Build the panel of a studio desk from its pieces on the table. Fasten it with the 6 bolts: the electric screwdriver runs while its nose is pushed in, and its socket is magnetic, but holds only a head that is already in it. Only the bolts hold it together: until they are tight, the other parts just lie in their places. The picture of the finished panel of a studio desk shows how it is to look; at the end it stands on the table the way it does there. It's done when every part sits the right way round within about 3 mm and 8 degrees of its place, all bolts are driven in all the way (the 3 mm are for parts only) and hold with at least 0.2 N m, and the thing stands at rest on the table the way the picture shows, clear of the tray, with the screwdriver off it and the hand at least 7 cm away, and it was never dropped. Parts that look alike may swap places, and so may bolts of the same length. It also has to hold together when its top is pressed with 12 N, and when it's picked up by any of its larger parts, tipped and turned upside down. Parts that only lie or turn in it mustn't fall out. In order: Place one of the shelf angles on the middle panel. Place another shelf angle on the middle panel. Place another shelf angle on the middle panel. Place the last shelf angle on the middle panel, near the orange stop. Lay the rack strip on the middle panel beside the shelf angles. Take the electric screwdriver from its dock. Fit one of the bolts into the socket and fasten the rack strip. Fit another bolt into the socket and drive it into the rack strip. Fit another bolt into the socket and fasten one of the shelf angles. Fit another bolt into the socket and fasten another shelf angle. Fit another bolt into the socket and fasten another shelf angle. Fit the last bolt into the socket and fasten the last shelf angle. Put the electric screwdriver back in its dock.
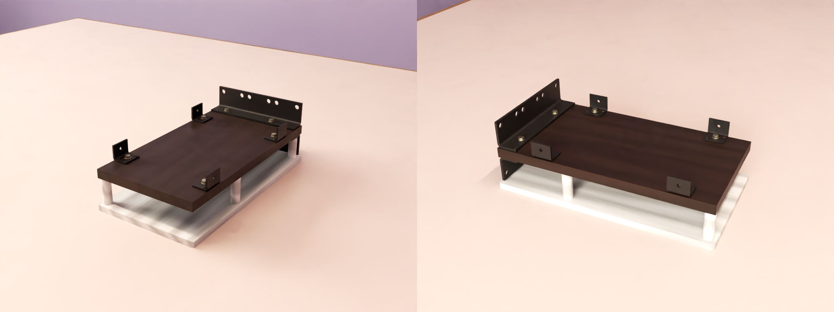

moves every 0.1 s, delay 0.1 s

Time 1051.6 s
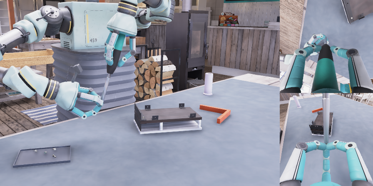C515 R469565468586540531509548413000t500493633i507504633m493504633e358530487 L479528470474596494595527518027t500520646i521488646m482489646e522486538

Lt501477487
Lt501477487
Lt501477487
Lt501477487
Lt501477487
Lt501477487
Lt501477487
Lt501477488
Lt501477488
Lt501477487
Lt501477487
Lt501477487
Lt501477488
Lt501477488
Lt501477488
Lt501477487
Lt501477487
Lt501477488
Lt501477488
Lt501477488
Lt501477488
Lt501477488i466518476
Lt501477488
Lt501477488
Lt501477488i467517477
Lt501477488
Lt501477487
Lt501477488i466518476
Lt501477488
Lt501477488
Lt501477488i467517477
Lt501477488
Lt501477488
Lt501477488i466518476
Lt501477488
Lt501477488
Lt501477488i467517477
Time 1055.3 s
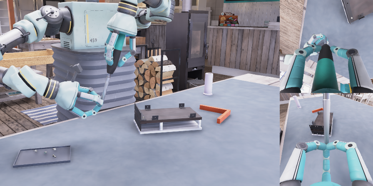C515 R468564468586540531509548413000t500493633i507504633m493504633e358530487 L479528470474596494595527518027t500520646i521488646m482489646e522486538

Lt501477488
Lt502477488
Lt502477488i466518476
Lt502477488
Lt502477488
Lt502477488i467517477
Lt502477488
Lt502477488
Lt502477488i466518476m530515479
L500499502t502477488
L499500503499501500500t502477488
L499501503499503500500t502477488
L499501503498507500500t502477488
L499500502496512499500t502477488
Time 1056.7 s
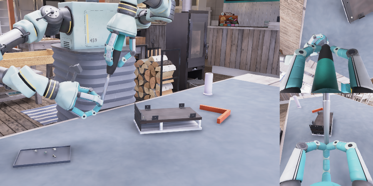C515 R468565468586541531508548413000t500493633i507504633m493504633e358530487 L479528470474596494595527516027t500520646i520488646m482489646e522487538

Ri494495494 L499500502495517499500t502477488
R500498501t500505498 L499499502494520498500t502477488
Ri495495495 L500499502494522498500t502477488
L499498502494522498500t502477488
L500498502494522499500t502477488
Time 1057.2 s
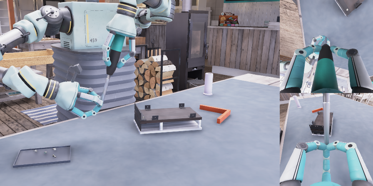C515 R468565468586540531509548413000t500493633i506505633m493504633e358530487 L479529470474596493596525487027t500520646i520488646m482490646e522486538

Rt500504497 L500498502494521499500t502477488
L500498502494521499500t502477488
L500498502494521498500t502477488
L499498502494521498500t502477488
L499498502494522498500t502477488
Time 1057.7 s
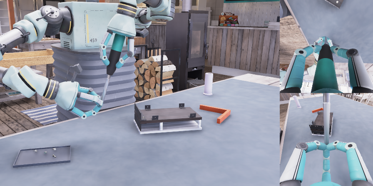C515 R468565468586540531509548413000t500493633i506505633m493504633e358530487 L479529470474596493587520454027t500521646i520488646m482490646e522485538

Ri495494495 L500498503494522499500t502477488
L500497503494521499500t502477488
L500497503494521499500t502477488e496503498
L500498502494521498500t502477488
L500498502494521498500t502477488
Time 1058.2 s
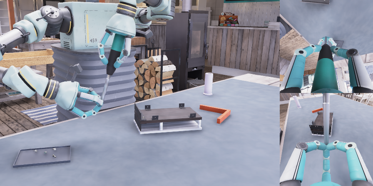C515 R468565468586540531509548413000t500493633i506504633m493504633e358530487 L479529470474596493566513426027t500521646i520488646m482490646e522484538

L500498502494521498500t502477488
L500498503494522498500t502477488
L500499503495522498500t502477488
L500499503495521498500t502477488
L500499503495518499500t502477488i466519475m531515480
